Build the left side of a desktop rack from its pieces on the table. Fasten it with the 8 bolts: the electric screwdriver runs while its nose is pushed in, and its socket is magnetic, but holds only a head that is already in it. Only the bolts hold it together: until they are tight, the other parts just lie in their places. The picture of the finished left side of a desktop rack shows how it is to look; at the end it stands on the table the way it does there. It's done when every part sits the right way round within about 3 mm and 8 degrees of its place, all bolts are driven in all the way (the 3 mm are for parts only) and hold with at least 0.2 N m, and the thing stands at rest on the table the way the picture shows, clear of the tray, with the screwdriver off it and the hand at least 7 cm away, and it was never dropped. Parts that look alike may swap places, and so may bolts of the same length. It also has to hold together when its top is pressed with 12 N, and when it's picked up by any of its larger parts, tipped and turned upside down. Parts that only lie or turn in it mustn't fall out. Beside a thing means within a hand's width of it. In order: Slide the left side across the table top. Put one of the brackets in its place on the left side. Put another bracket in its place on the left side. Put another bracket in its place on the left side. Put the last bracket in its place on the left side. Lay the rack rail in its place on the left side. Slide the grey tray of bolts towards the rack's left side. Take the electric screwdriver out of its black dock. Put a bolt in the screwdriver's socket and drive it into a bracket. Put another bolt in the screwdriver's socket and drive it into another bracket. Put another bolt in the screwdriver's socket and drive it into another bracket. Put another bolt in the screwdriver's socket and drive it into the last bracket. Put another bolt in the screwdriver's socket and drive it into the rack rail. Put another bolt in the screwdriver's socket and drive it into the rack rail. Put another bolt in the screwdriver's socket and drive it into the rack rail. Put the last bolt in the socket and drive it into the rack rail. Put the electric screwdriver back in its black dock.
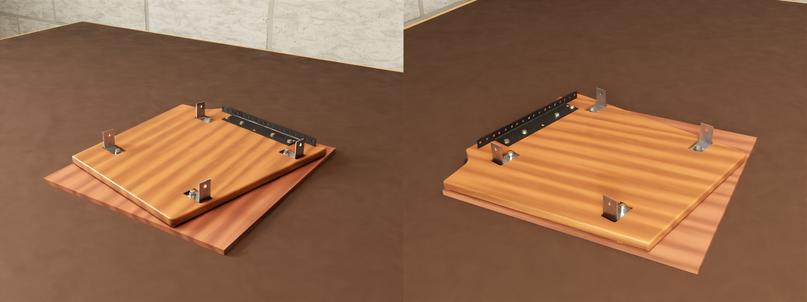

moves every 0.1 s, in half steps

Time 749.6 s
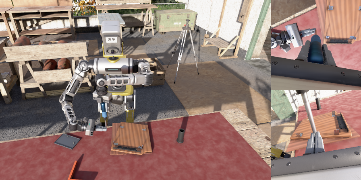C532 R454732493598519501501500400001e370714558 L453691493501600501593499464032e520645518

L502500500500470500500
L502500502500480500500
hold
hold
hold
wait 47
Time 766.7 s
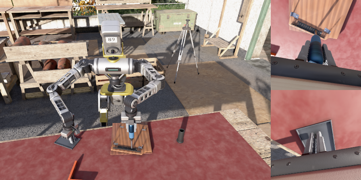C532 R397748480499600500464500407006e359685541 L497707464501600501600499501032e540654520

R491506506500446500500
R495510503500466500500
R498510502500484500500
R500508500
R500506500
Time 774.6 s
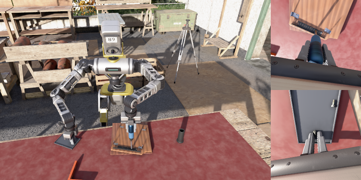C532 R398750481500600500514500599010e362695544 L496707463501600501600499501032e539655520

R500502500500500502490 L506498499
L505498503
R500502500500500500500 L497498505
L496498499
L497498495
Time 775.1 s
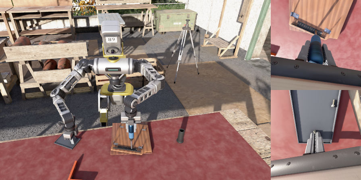C532 R398750481500600500514500599001e363695544 L496707463501600501600499501032e539655520

L502498498
L503498505498500500500
L501498504
L496500499
R500494502 L497500497
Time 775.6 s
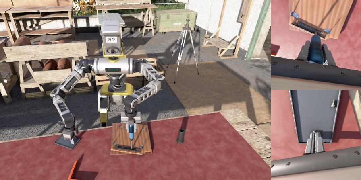C532 R398750481500600500514500599001e363695544 L496707463501600501600499501032e540655520

R500484502 L503500495
R500478500 L504500499
R500478498 L499502504
R500486498
L500500500
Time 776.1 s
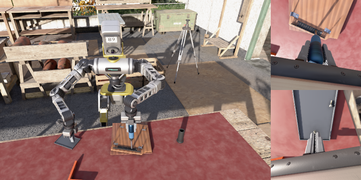C532 R398746481500600500514500599001e362693543 L496707464501600500600499501032e540655520

hold
L500500498
hold
L500502500
hold
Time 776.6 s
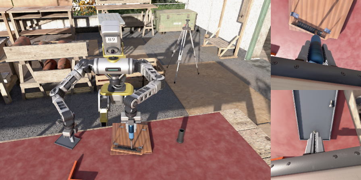C532 R398746481500600500514500599001e362693543 L496707463501600501600499501032e540655520

hold
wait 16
R500492500
R500482500 L500500502
R504472501499492496500
R511466504500480490500 L500500502
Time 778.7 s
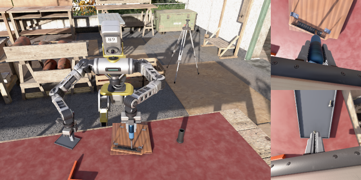C532 R398742481501600500511500599001e361692543 L496707464501600501600499501032e540655520

R522468505498460484500 L500498502
R530474506493442477500
R539482508487426468500
R546490512484416465500
R550492513478412464500
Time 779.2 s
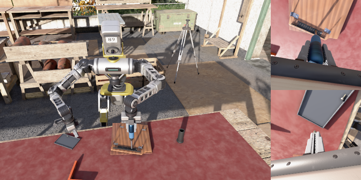C532 R407736483525597499457512589001e358691546 L496707464501600500600499501032e540655520

R550490511469412462500 L500498500
R548490514463414461500 L500498498
R546492514457418463500 L499498496
R546492514450422462500e501530522
R546492514446426463500
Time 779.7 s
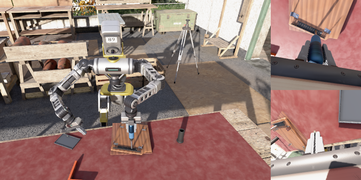C532 R420734486558581499421557523001e356696551 L496707463501600501600499501032e540655520

R546494512440430462500 L500500500
R545494510436434461500
R546496512430438463500
R546496512426444463500
R542496513422450462500
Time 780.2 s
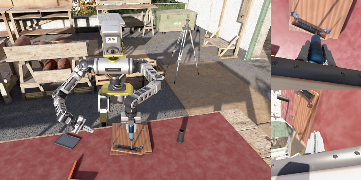C532 R431733489581559500450569448001e360706557 L496707463501600501600499501032e540655520

R542496513420456463500 L500500498
R543498511418462463500
R543500511420468465500
R545500508434476472500
R546500506450484479500
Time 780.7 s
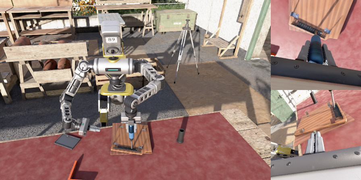C532 R444732493597525501497515401001e370717561 L496707463501600501600499501032e539655520

R544500504468492487500
R540502503484496493500
R529500502
R519500502
R508500500
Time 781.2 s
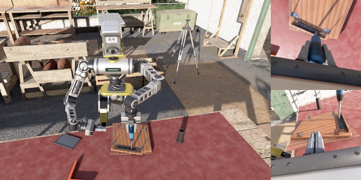C532 R454732493598519502502500400001e376720561 L496707463501600501600499501032e539655520

hold
hold
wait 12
L500502500
hold
L500504500
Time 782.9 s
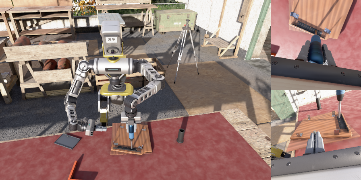C532 R454732493598519502502500400001e376720561 L496707464501600501600499501032e540655520

L500506500
hold
L500508498
hold
hold
L500508498
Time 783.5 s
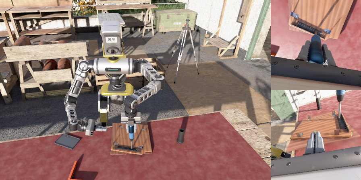C532 R454732493598519502502500400001e376720561 L496708463501600501600499501032e539655520

hold
hold
L500508500
hold
L502508498
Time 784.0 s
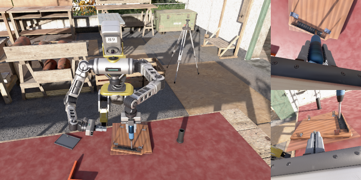C532 R454732493598519502502500400001e376720561 L496708464501600501600499501032e539655520

L502508498
hold
hold
L500508498
L500510498
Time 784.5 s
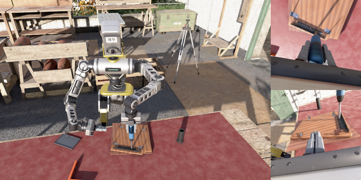C532 R454732493598519502502500400001e376720561 L496708463501600501600499501032e539655520

hold
hold
hold
hold
L500510498
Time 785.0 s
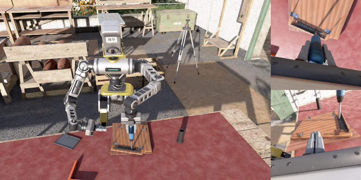C532 R454732493598519502502500400001e376720561 L496708463501600501600499501032e539655520

hold
hold
hold
L500510498
hold
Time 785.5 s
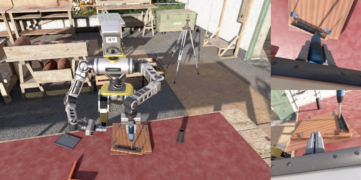C532 R454732493598519502502500400001e376720561 L496709463501600501600499501032e539656520

hold
hold
hold
hold
hold
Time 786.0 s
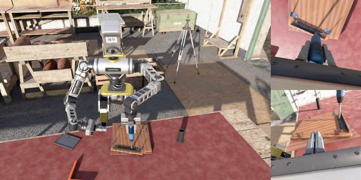C532 R454732493598519502502500400001e376720561 L496709463501600501600499501032e539656520

hold
hold
hold
hold
hold
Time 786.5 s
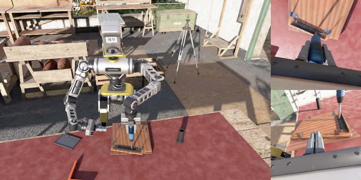C532 R454732493598519502502500400001e376720561 L496709463501600501600499501032e539656520

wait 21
L500504498
L500500498
L500498498
L500498498
L500498500498498500500
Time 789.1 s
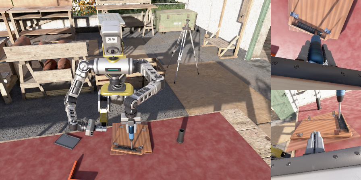C532 R454732493598519502502500400001e376720561 L496708463501600501600499501032e539655520

L500498500498496500500
L500498498500496500500
L500496498500496500500
L500494498
L500490500498498500500
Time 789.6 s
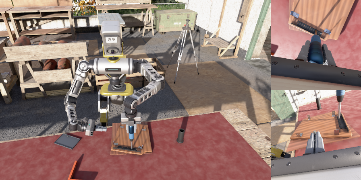C532 R454732493598519502502500400001e376720561 L496708463501600502600499504032e539655520

hold
L500490500
hold
hold
L500498500
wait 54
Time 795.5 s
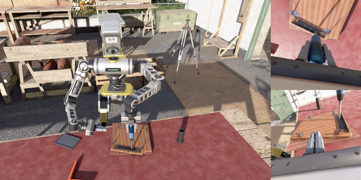C532 R454732493598519502502500400001e376720561 L496707463501600501600499505032e539655520

L500490500
L500476500500504500500
L500462500
L500458502500504500500
L499466504500504500500
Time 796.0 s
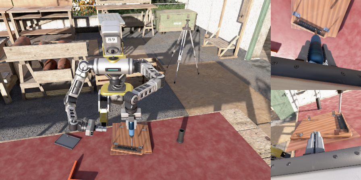C532 R454732493598519502502500400001e376720561 L497699463501600501600499502032e539652520

L491480506
L478486513
L461484525
L449478536e490482500
L438474543
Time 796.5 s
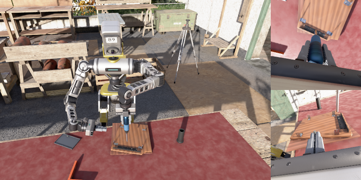C532 R454732493598519502502500400001e376720561 L487695470501600501600499501032e537649520

L432472546
L431472546
L429470547
L429470547
L429474547
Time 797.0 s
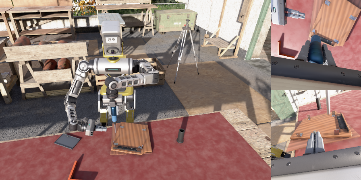C532 R454732493598519502502500400001e376720560 L468688482501600501600499501032e529644519

L434482544
L443492539
L454500533
L466502524
L479502515
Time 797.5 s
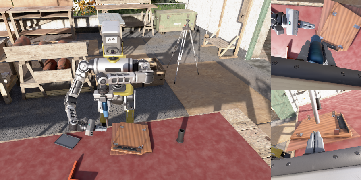C532 R454732493598519502502500400001e376720560 L455687491501600500600499501032e520642519

L490502509
hold
hold
hold
L500498500
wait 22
L498500502
L495504507
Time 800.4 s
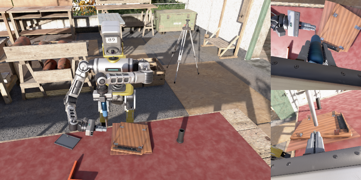C532 R454732493598519502502500400001e376720561 L454687492501600500600499502032e520643519

L494508510500498500500
L494510510
L495510507
L497508503
L500504500
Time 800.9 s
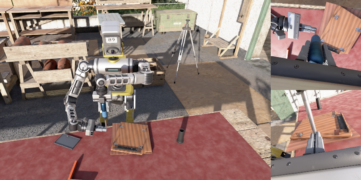C532 R454732493598519502502500400001e376720561 L453690493501600501600499502032e519644518

hold
L502498500
L502498500
L502498502
L500500502
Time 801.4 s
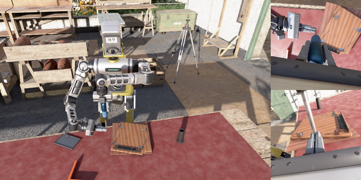C532 R454732493598519502502500400001e376720561 L453690494501600500600499502032e520644518

L498500502
L496500501
L496498499
hold
R500498500 L499498496
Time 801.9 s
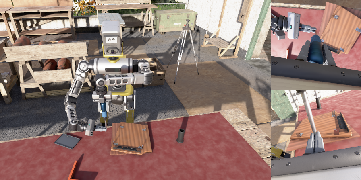C532 R454732493598519502502500400001e376720560 L453690493502600501600498502032e519644518

L501498496
L503500497
L504500501
L503498503
L501498506
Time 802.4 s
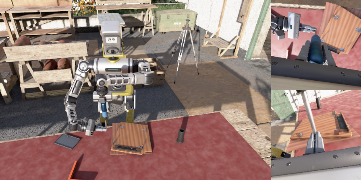C532 R454732493598519502502500400001e376720560 L453690493501600501600499502032e520644518

L499500504500510498500
L500500500500522500500
L500500498500536500500
L500500500500552500500
L500500500500562500500
